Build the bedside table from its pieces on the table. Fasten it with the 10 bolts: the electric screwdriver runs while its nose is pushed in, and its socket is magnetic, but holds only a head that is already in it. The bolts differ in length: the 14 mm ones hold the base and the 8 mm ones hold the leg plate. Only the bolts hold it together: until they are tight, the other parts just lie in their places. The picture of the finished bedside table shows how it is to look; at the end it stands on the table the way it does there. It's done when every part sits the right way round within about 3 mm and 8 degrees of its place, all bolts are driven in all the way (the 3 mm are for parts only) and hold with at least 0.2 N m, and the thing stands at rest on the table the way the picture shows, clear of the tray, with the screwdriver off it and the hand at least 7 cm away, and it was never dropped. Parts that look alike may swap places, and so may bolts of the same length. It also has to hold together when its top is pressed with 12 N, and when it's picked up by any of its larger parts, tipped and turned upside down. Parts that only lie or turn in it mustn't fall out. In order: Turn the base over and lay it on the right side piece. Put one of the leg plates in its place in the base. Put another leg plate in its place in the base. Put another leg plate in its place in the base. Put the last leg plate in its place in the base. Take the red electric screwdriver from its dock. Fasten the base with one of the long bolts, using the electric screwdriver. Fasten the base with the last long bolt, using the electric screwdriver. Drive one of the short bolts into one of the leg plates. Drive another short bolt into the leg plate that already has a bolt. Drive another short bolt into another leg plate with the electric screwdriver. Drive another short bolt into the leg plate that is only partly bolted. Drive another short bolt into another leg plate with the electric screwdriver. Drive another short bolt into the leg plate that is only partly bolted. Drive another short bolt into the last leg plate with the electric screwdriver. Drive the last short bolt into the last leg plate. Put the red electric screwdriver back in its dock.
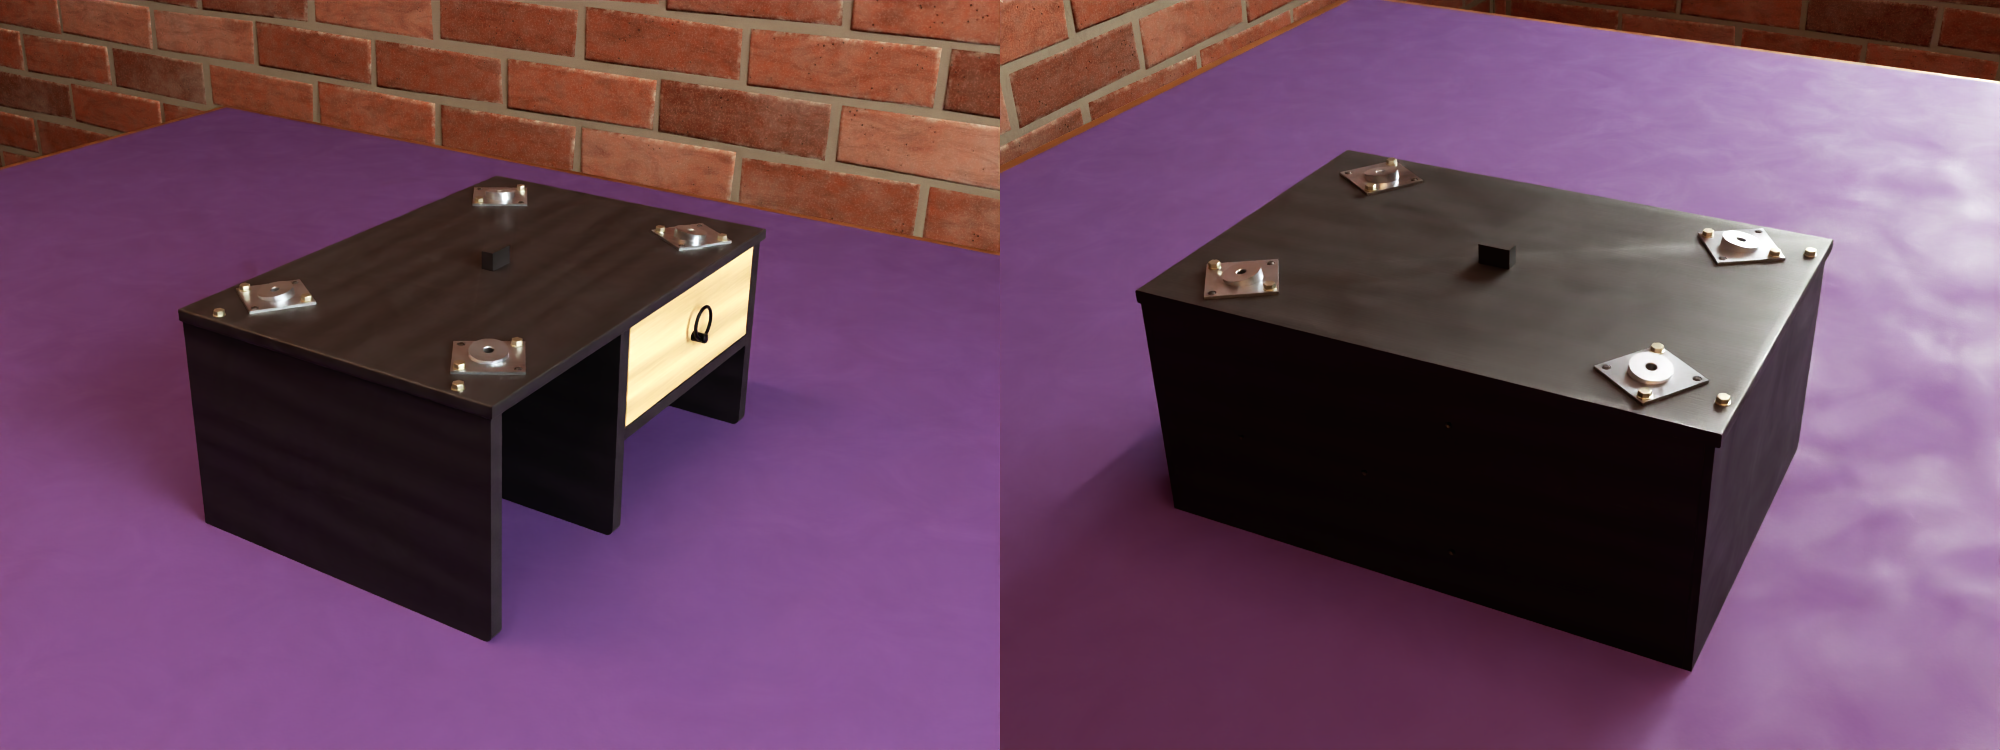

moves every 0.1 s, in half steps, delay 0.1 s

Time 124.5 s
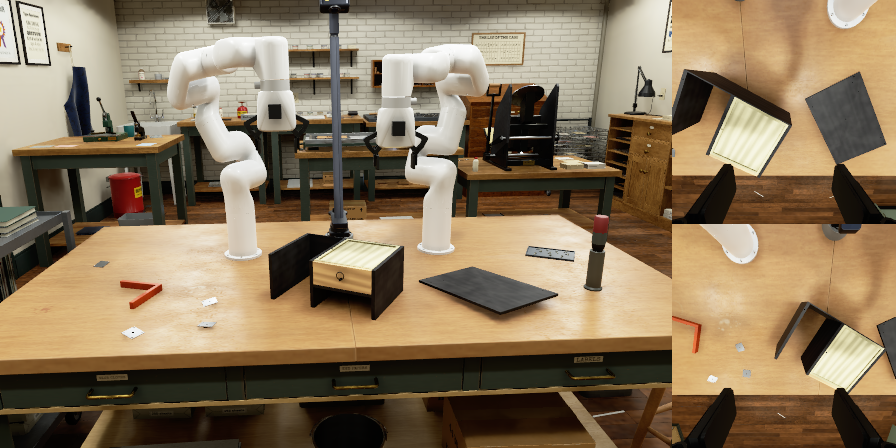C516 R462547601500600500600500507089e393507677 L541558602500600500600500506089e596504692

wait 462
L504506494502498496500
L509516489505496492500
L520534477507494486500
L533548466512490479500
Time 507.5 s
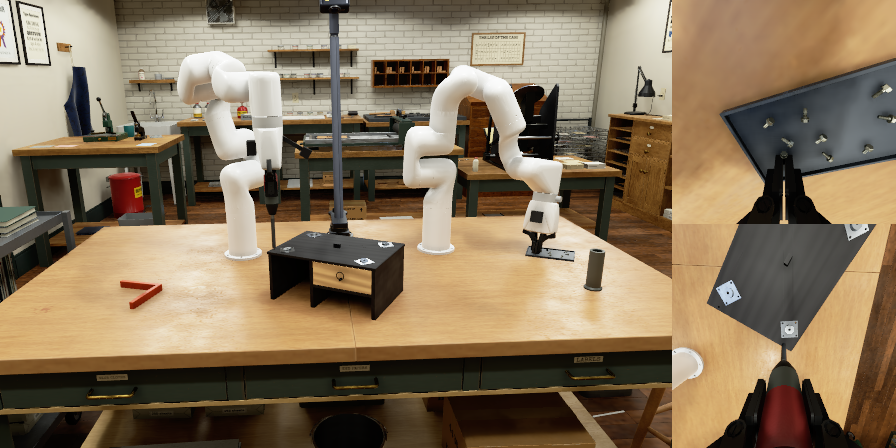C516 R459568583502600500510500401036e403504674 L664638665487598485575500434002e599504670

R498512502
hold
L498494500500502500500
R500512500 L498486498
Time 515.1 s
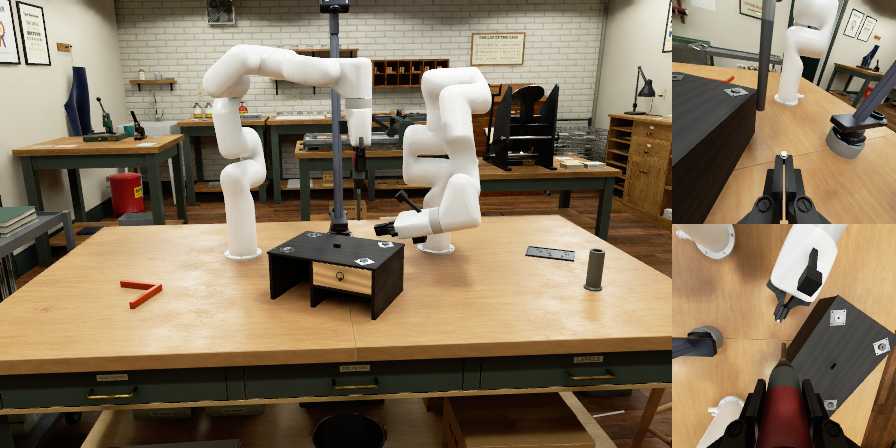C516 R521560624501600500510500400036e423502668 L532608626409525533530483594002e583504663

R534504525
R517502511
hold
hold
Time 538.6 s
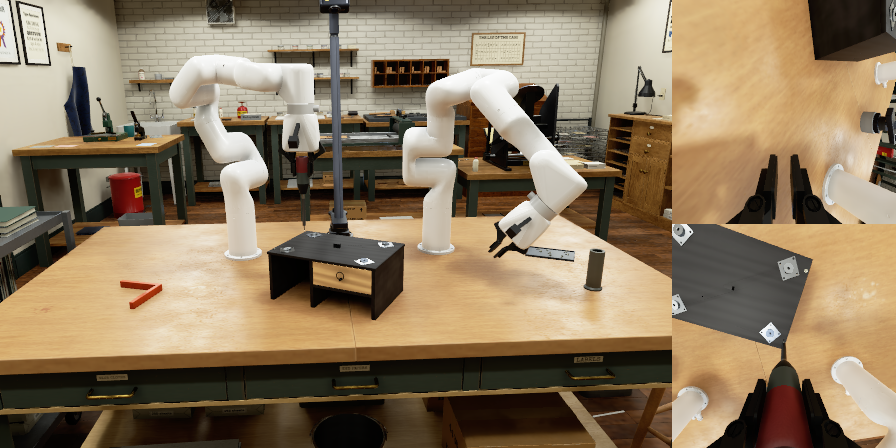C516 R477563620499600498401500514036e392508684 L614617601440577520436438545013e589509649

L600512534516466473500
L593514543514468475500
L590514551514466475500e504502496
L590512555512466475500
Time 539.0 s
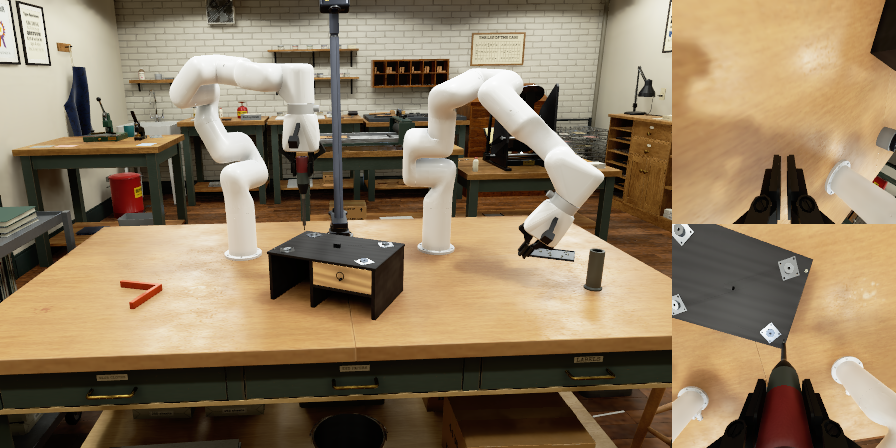C516 R477563620499600498401500514036e392508684 L636620608452586517416449519006e591510648

L586512559512466475500
L581510568510466477500
L571512575508466477500e504498506
L560514583506466478500
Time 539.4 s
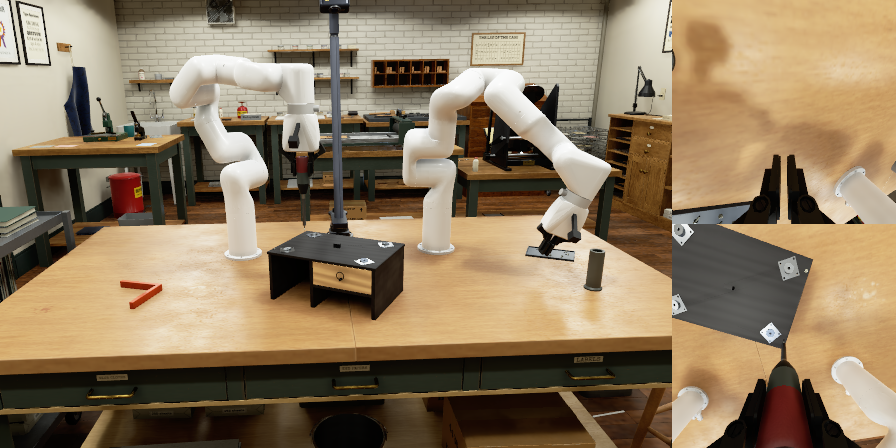C516 R477563620499600498401500514036e392508684 L655623621464592514407465492006e593511647

L550514582505470480500
L554512588506468478500
L554512582504466478500e506500502
L556516584502464478500
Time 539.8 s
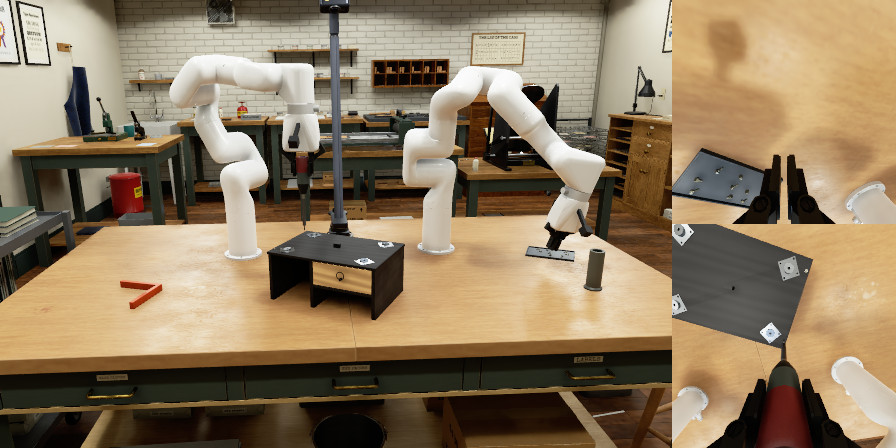C516 R477563620499600499401500514036e392508684 L668626640475596510408480467006e594510650

L558518585502462478500
L556516576502462478500
L551518566499466480500
L537524547499476486500
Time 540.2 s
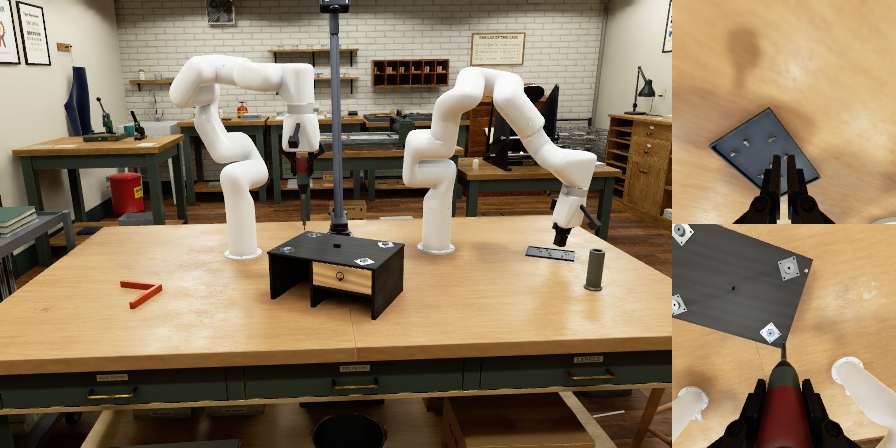C516 R477563620499600498401500514036e392508684 L680629658488599507419494441006e598511648

L520524526501486492500
L509518511
L502512500
hold
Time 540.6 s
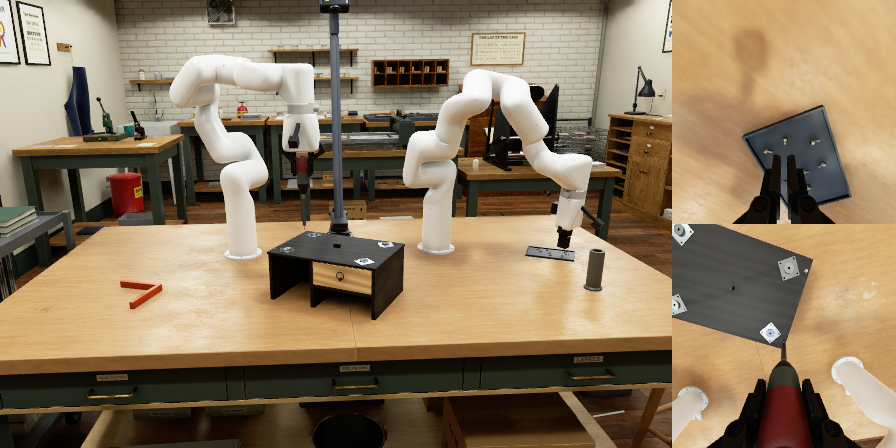C516 R477563620499600498401500514036e392508684 L686634665494600505427500431006e604514646

hold
hold
hold
hold
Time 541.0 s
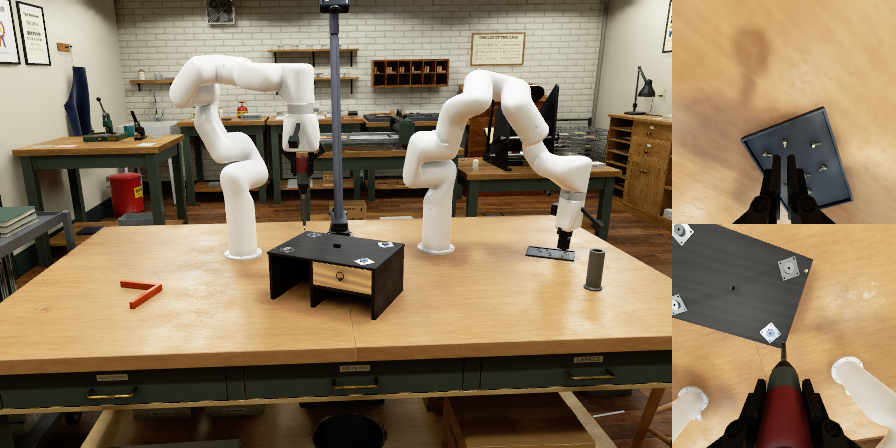C516 R477563620499600499401500514036e392508684 L686634665495600506427500431006e604514646

hold
L500500500
hold
hold
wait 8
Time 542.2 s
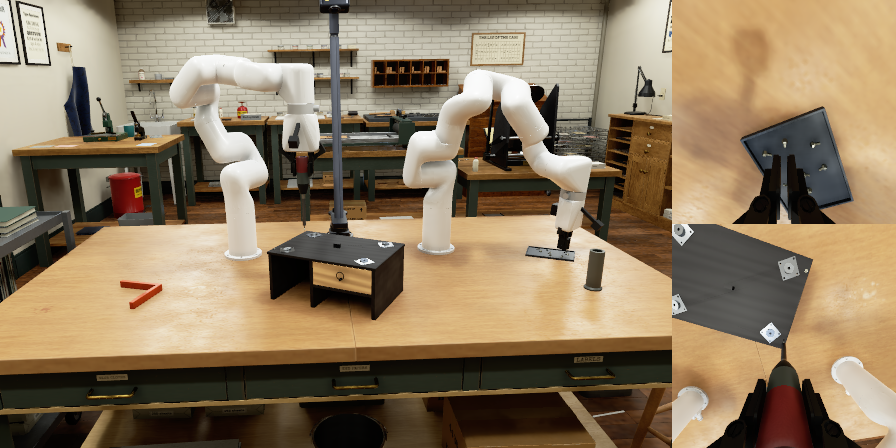C516 R477563620499600499401500514036e392508684 L686634665495600505427500432006e604514646

hold
hold
hold
hold
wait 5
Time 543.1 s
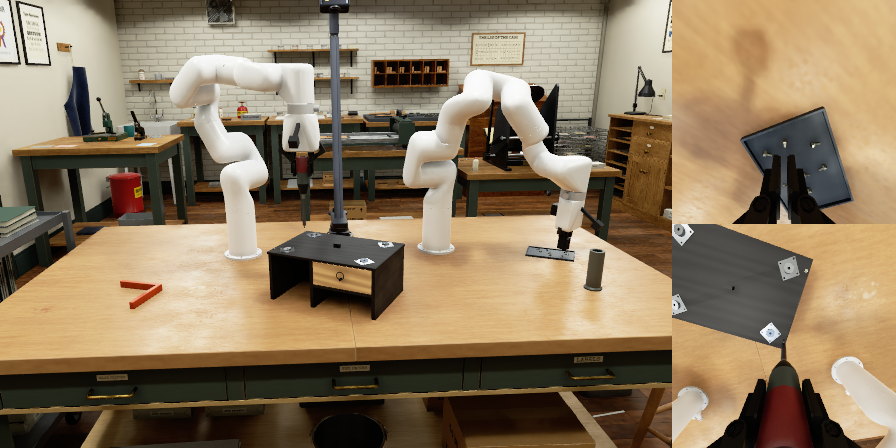C516 R477563620499600499401500514036e392508684 L686634665495600505427500432006e604514646

hold
hold
hold
hold
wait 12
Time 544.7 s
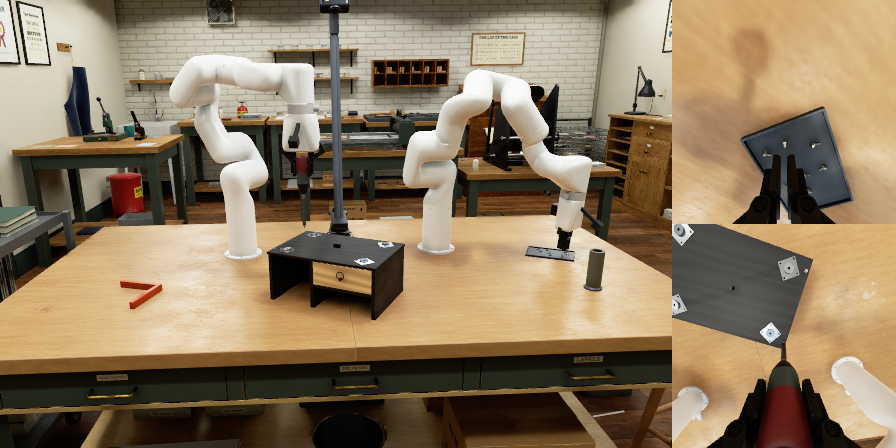C516 R477563620499600499401500514036e392508684 L686634665495600505427500432006e604514646

hold
hold
hold
hold
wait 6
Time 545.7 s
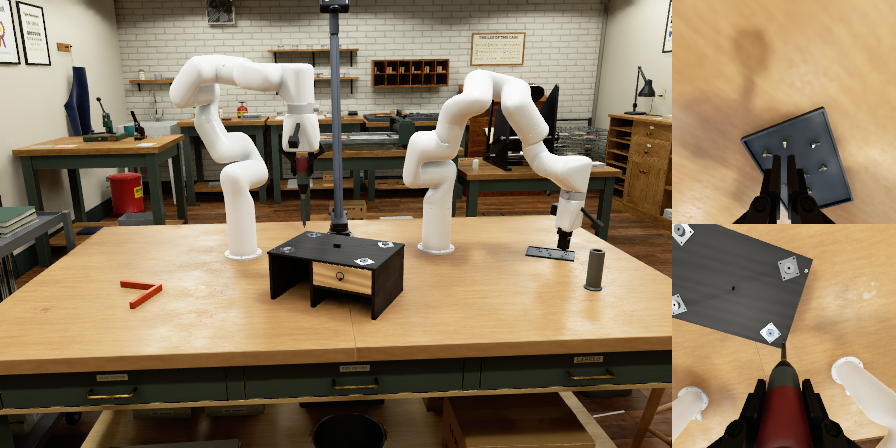C516 R477563620499600499401500514036e392508684 L686634665495600505427500432006e604514646

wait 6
L500502500
R500500500 L498510500
R498504498 L498516500
R498508496 L498516500
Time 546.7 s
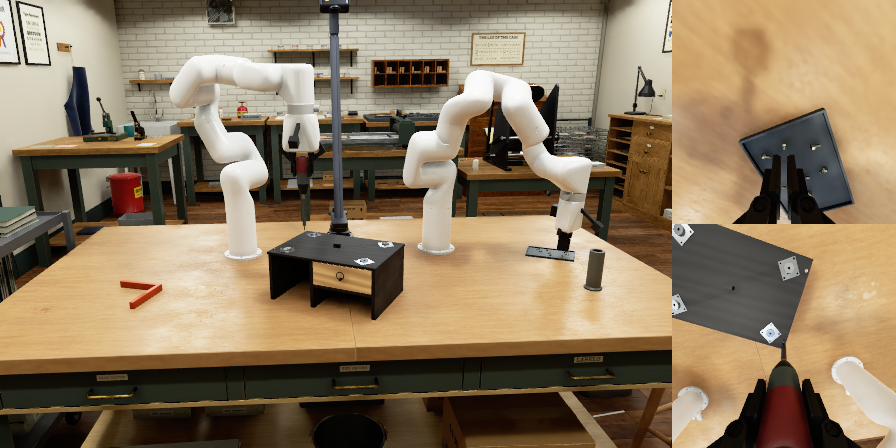C516 R477563620499600499401500514036e392508684 L685636665495600505427500432006e604514646

R498508494 L500512500e505508490
R500506496 L500510500
R500504500 L500510500
R500500504 L500508500
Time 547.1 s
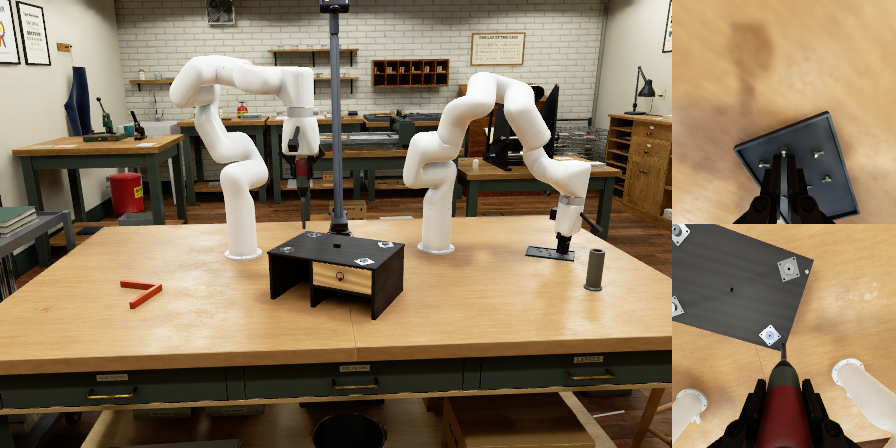C516 R476565619499600499401500514036e392508684 L685639665495600506427500432006e606516644

L500504498
R498498500 L502504496
L505504492
R498500496 L505504492
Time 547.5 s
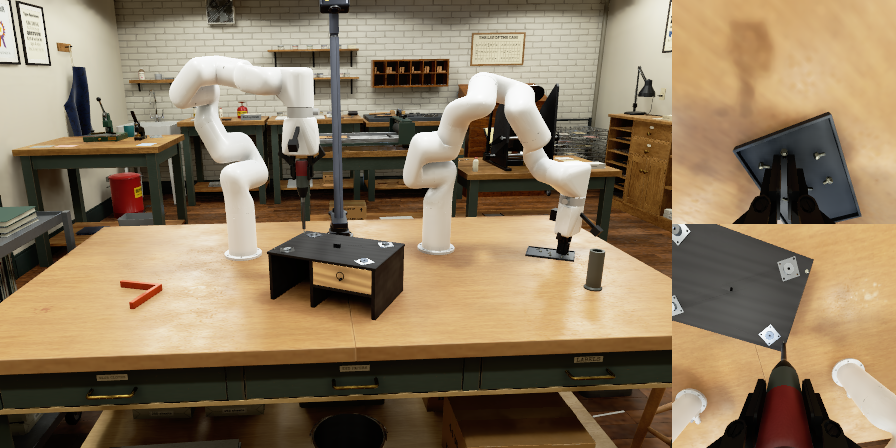C516 R476565619500600498401500514036e392509684 L686639665495600506427500431006e606516643

R502498496 L505504492
R504498498 L502504494
R506498502
R502498506 L500504494
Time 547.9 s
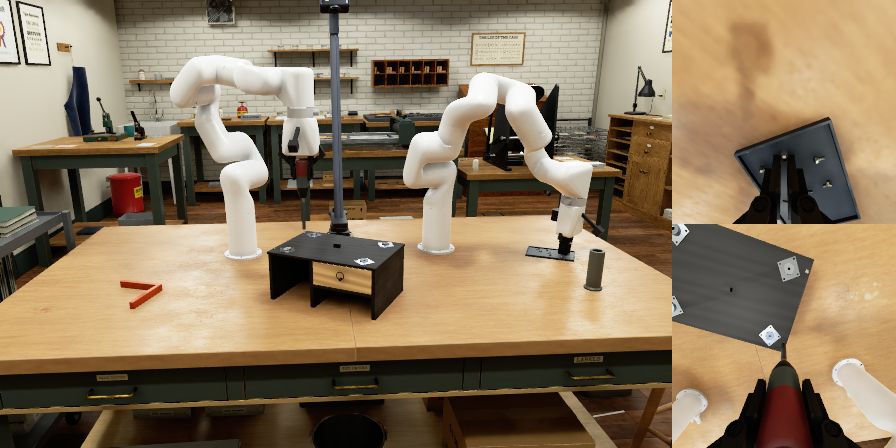C516 R477565619499600499401499514036e392508684 L686639664495600506427500431006e606517643

R498498506 L500504494498500500495
R494498500 L503504492
R494500496 L502504494500500500500
R496500494
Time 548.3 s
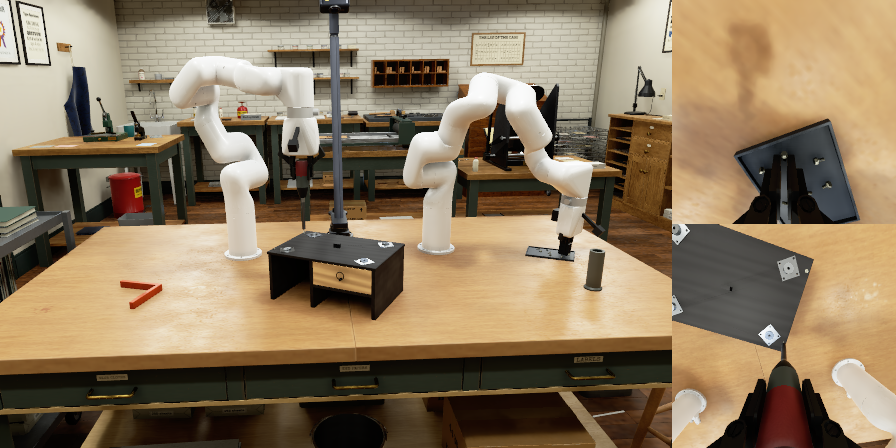C516 R476565619500600498401500514036e392509684 L687639663495600505428500431003e607516643

R500500496e499498492
R502502500
R502504504
hold
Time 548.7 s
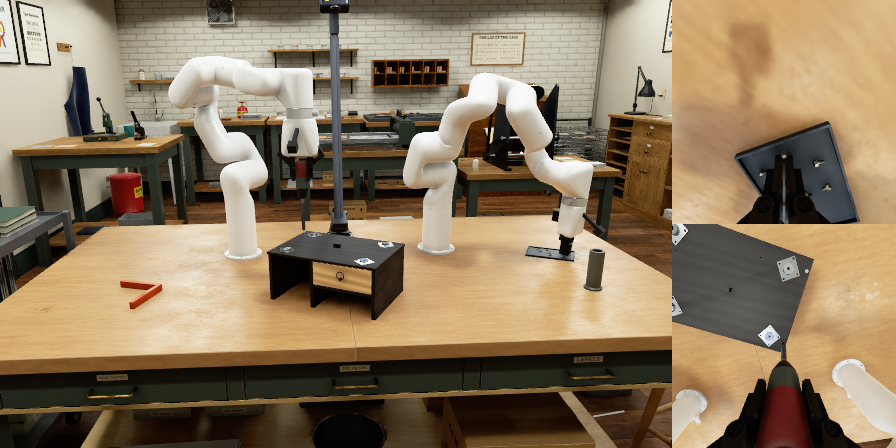C516 R476566619500600499401500514036e391509684 L687639663495600505428500431002e607517643

hold
hold
hold
hold
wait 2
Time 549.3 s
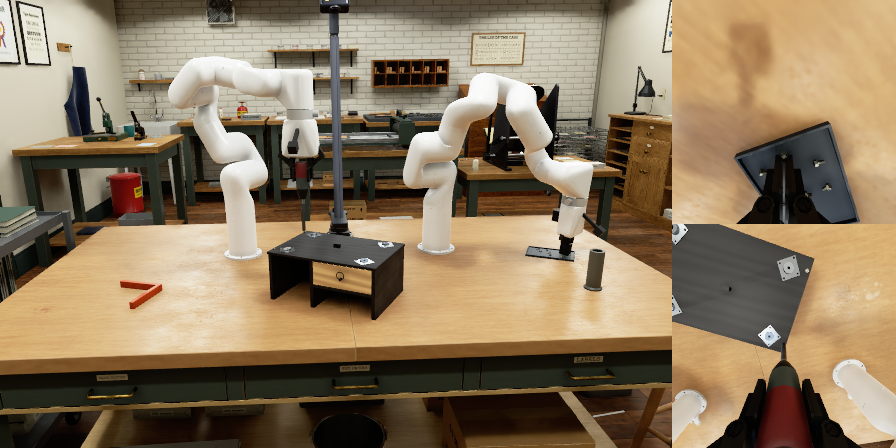C516 R476566619500600498401500514036e391509684 L687639663495600505428500431002e607517643

hold
hold
hold
hold
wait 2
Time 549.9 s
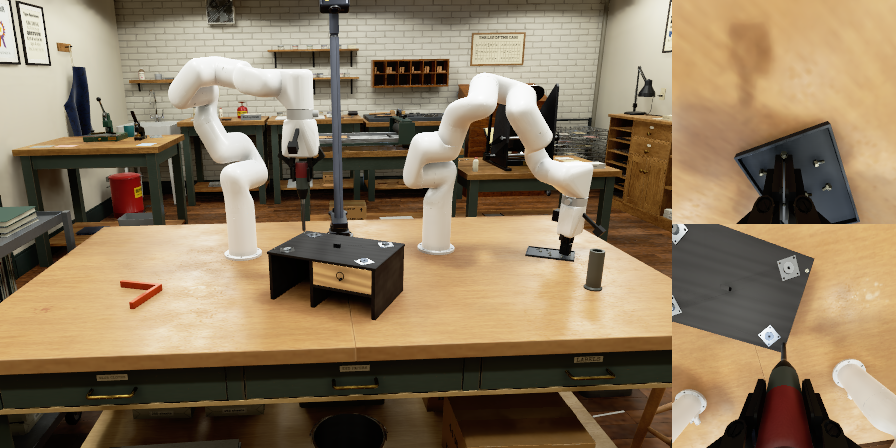C516 R476566619500600498401500514036e391509684 L687639663495600505428500431002e607517643

hold
hold
hold
hold
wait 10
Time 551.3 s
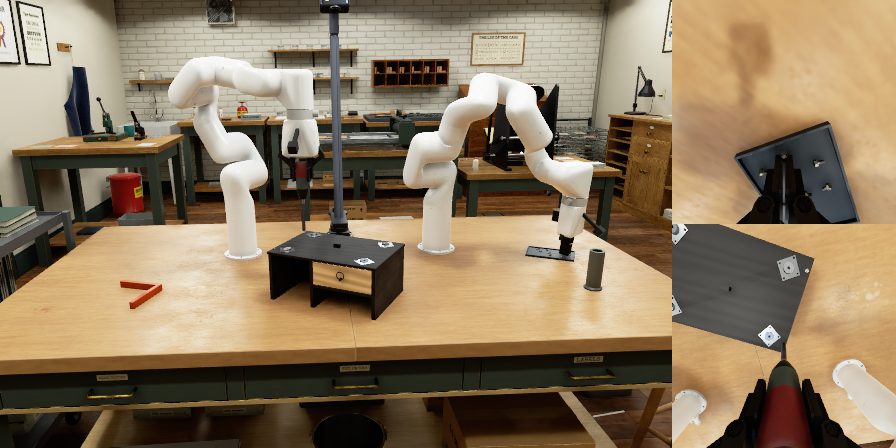C516 R476566619500600498401500514036e391509684 L687639663495600505428500431002e607517643

hold
R500502500
R500508500
R500512500
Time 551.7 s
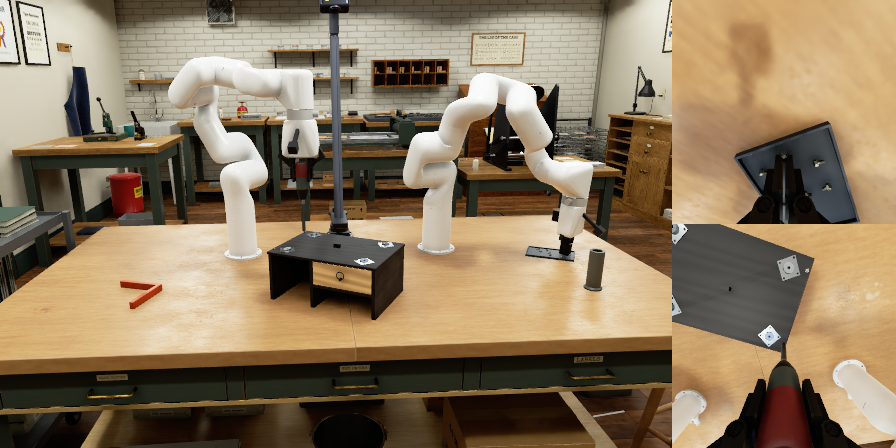C516 R476567619500600498401500514036e391509684 L687639663495600505428500431002e607517643

R500514500
hold
R498512502
hold
